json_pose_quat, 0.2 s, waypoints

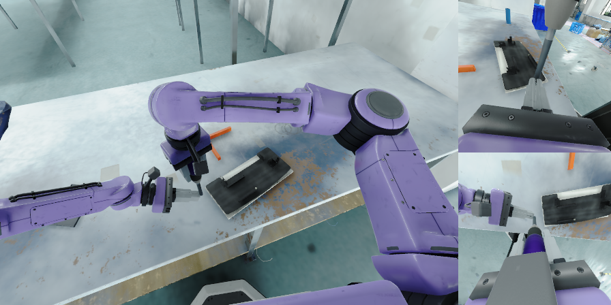R 417 39 231, 2 -2 -100, 51 -86 3, 37. L 421 56 84, 0 -93 -36, -100 0 1, 1. Base. Camera 125 -10 663, 61 -8 -78, -14 -99 0
{"right": {"position": [0.417, 0.039, 0.231], "rotation": [0.013, 0.965, 0.262, 0.004], "gripper": 0.037}, "left": {"position": [0.421, 0.056, 0.084], "rotation": [0.401, 0.585, -0.581, 0.399], "gripper": 0.001}, "base": [0.000, 0.000, 0.000]}

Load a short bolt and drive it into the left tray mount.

{"right": {"position": [0.417, 0.038, 0.244], "rotation": [0.003, 0.965, 0.262, 0.004], "gripper": 0.001}, "left": {"position": [0.420, 0.056, 0.085], "rotation": [0.402, 0.585, -0.580, 0.400], "gripper": 0.005}}
